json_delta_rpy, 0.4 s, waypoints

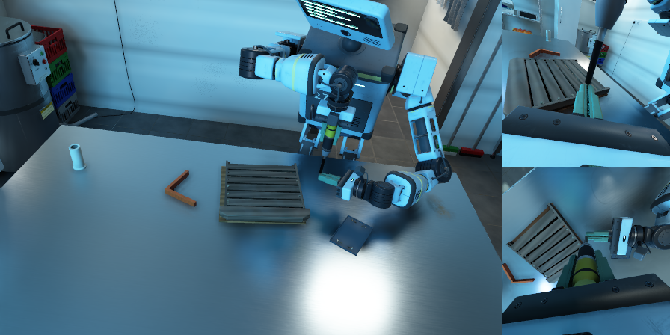R 453 28 271, 0 0 -100, 0 100 0, 32. L 453 38 113, -20 -97 -15, -98 20 0, 2. Base. Camera 1493 109 937, -74 -24 -63, -36 93 7

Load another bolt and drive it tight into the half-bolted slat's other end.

{"right": {"position": {"x": -0.1, "y": 0.6, "z": -7.8}, "rotation": {"roll": 0.4, "pitch": 0.0, "yaw": -0.1}, "grip": 0.13}, "left": {"position": {"x": 0.1, "y": 0.1, "z": 0.9}, "rotation": {"roll": -0.2, "pitch": 0.0, "yaw": 0.0}}, "base": {"forward": 0.0, "left": -0.4, "turn_left": 0.0}}
